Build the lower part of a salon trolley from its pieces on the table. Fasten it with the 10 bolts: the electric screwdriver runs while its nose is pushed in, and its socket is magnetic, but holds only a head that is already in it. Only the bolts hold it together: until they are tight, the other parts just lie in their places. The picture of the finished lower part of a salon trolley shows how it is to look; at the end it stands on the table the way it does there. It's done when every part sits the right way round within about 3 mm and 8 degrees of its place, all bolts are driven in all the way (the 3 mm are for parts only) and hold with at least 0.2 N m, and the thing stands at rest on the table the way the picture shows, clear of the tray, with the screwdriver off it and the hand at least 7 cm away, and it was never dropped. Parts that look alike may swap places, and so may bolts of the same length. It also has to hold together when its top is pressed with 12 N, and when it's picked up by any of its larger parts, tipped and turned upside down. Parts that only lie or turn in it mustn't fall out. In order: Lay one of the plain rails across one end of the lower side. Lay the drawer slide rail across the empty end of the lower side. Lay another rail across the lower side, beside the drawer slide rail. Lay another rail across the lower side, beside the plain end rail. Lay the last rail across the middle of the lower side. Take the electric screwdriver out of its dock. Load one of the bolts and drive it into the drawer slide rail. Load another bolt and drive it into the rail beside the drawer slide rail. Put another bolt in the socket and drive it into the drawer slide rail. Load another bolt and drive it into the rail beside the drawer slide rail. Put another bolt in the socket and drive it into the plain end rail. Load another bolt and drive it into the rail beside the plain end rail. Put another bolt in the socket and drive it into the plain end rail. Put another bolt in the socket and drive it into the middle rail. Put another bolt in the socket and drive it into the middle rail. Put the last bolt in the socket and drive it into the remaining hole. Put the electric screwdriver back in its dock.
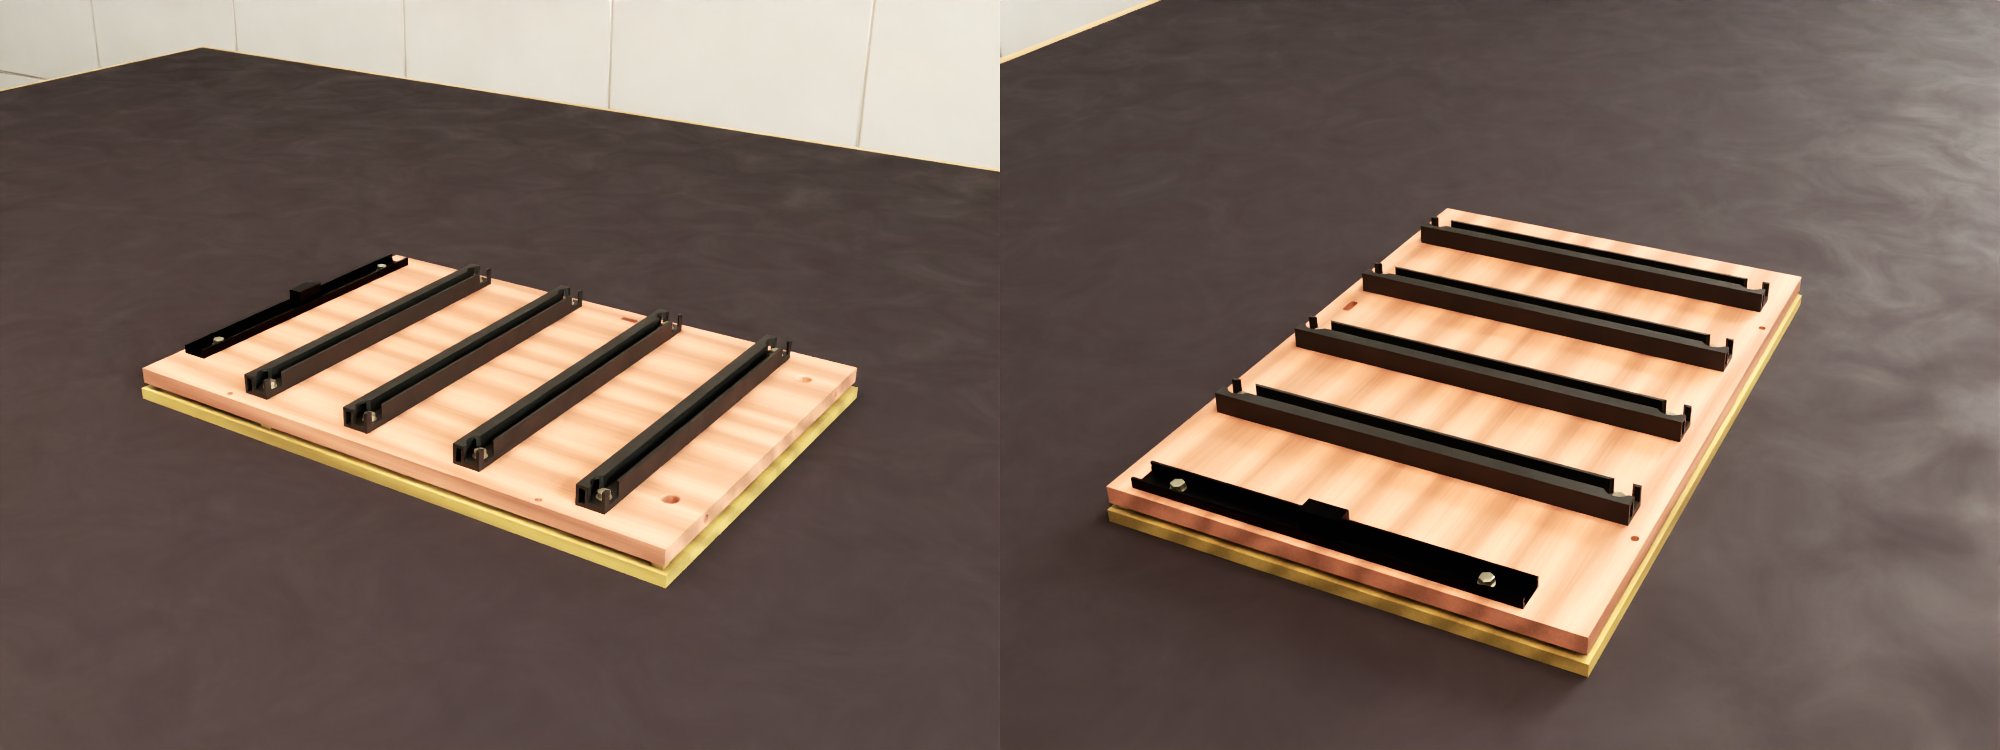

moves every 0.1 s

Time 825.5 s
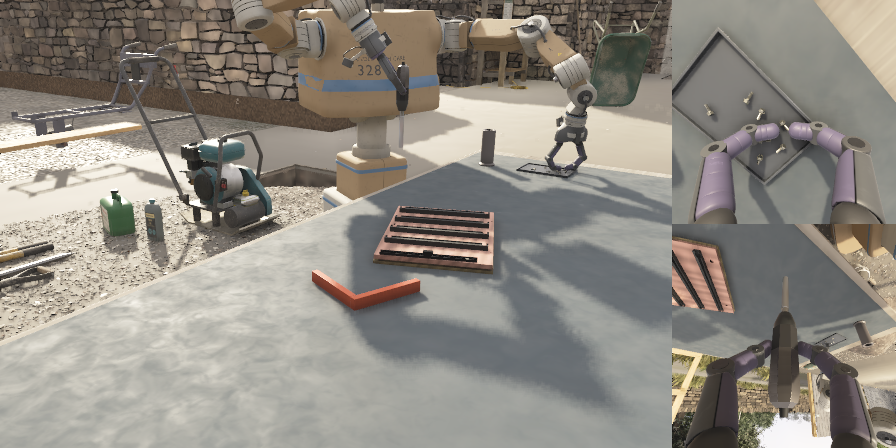C519 R542542627556582494510500600022t500481645i500520645e450495642 L666608683497598520598500518009t500513629i500487630e647514714

hold
Li500505500
L499499502t500497500i500505500
Lt500497500i500505500
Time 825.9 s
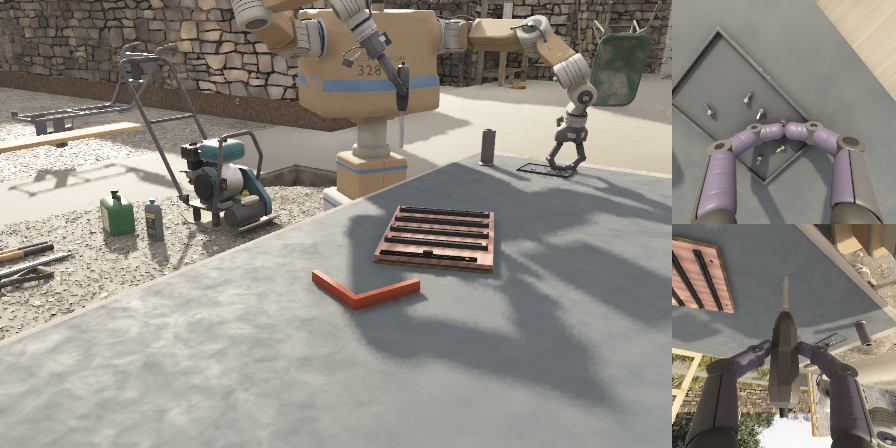C519 R542542627556582495510500600022t500481645i500520645e450495642 L666608683496598520598500518000t500509630i500492630e647514714

Lt500497500
Lt500501500i500501500
Lt500499499i500504498
Lt500497497i500506495
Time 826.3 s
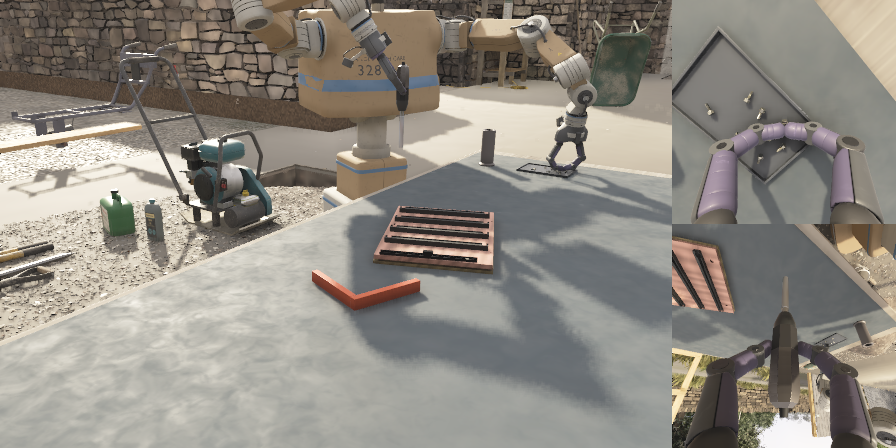C519 R542542627556582494510500600022t500481645i500520645e450495642 L666608683496598520598500518000t500508630i500494630e647514714

Li500506496
Li500507496
Lt500496498
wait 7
R499497501
R499491502 L498497502
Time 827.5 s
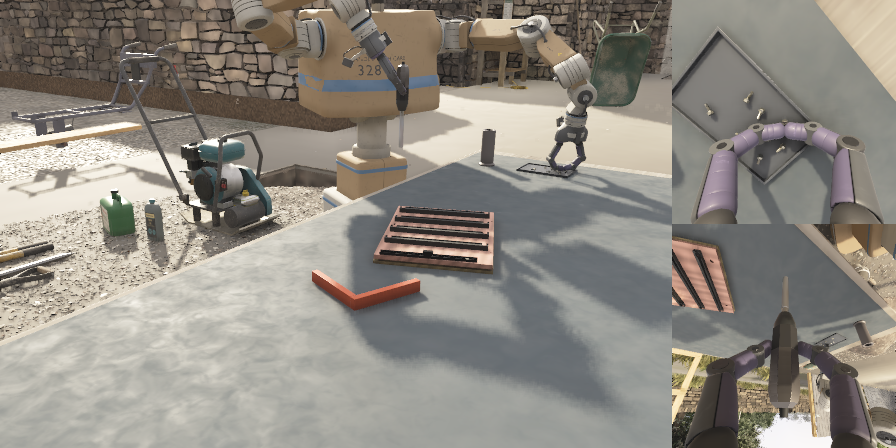C519 R542541627556583495510500600022t500481645i500520645e450494642 L666608683496598520598500518000t500508629i500494630e647514714

R500484501 L498493502
R503480498 L498485501
R507479494e512484503 L496478500499499500500
R511477490 L487474495496493501500
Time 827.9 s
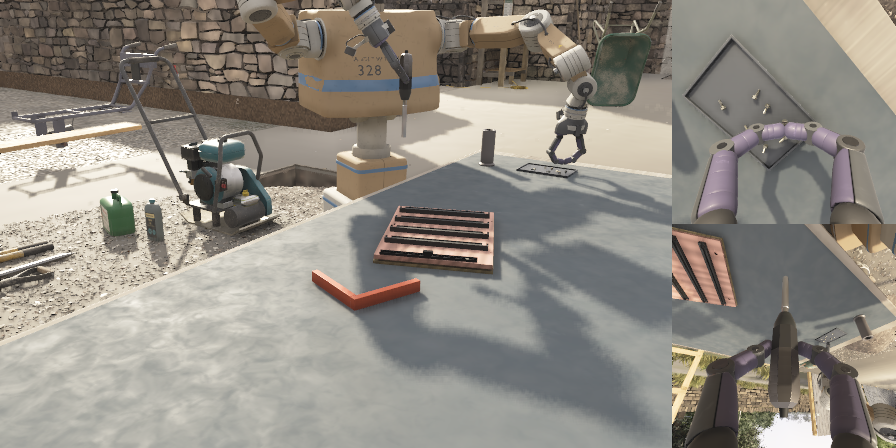C519 R543535626556582495510500600022t500481645i500520645e453490643 L666603682497598520598500518000t500508630i500494630e648510715

R514476488 L478473489492485502500
R517479484 L468477483488477505500
R519483480 L460483478486472507500
R519487481 L456490475486469510500
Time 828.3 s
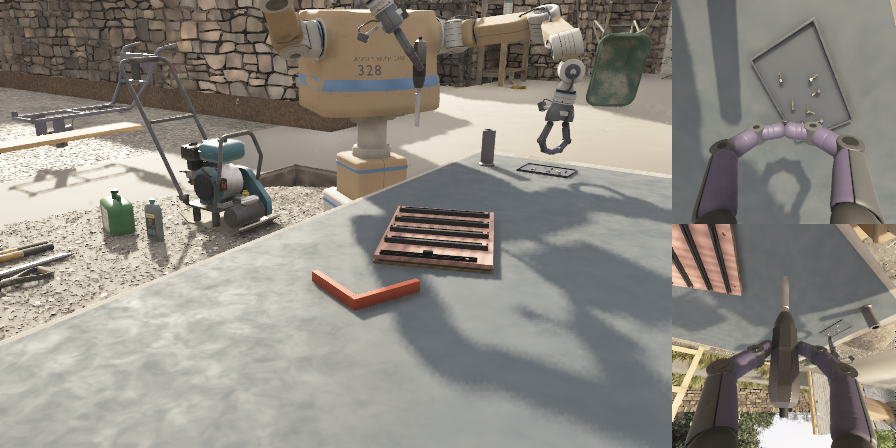C519 R550527619556583495509500600022t500481645i500520645e463484644 L653594674488599502589510546000t500508630i500494630e655506724

R517489484 L454494474486468512500
R513492487 L454494474486468514500
R508493491 L454493474487469516500
R504495496 L453495475488470519500
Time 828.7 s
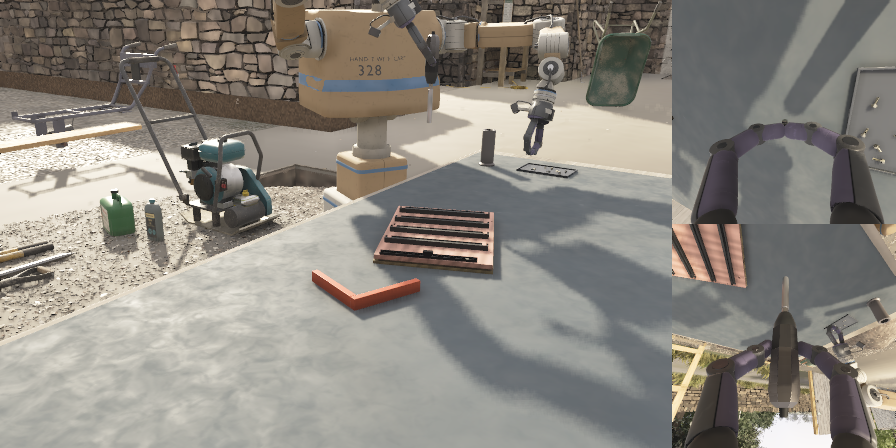C519 R557524612556583495509500600022t500481645i500520645e473480646 L632591660474592471550538577000t500508630i500495630e661513732

L453497476489472520500
L454495475490472522500
L454494474490473524500
L453495475491475526500
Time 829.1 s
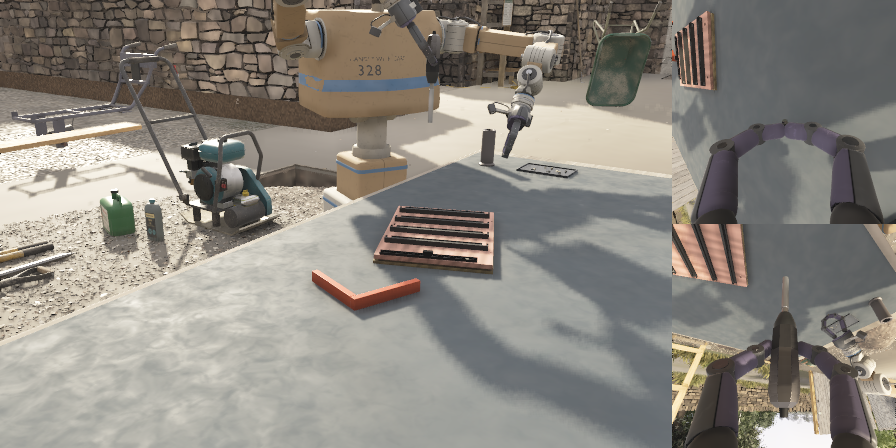C519 R557524612556583495509500600022t500481645i500520645e474480646 L613589649464577447502558582000t500508630i500495630e662524735

L452496477491476527500e493532499
L452496476492478528500
L452497475492479530500
L452500474492481531500
